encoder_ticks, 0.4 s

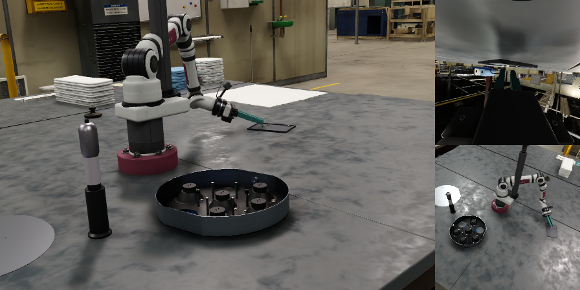R joints -120 67 96 -124 74 -39, -60 521 28, 58 72 -38, -78 62 -1, 11. Camera 1169 -741 435, -73 63 -27, 66 75 -5
680,2813,3137,637,2890,1606,11

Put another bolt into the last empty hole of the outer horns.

681,2823,3132,631,2891,1614,11
